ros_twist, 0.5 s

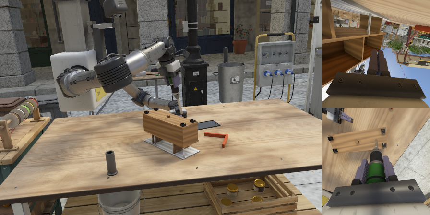R 471 -149 368, 18 24 -95, 76 -65 -2, 33. L 482 83 93, 23 -96 -18, 97 24 0, 2. Base. Camera 564 -1317 629, -12 94 -30, 99 11 -6

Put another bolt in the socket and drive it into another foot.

right_twist: {linear: {x: 0.023, y: 0.222, z: -0.018}, angular: {x: -0.25, y: 0.18, z: 0.09}}
right_gripper: {position: 0.001}
left_twist: {linear: {x: 0.000, y: 0.000, z: -0.002}, angular: {x: 0.01, y: 0.01, z: 0.00}}
left_gripper: {position: 0.000}
cmd_vel: {linear: {x: 0.000, y: 0.000}, angular: {z: 0.000}}
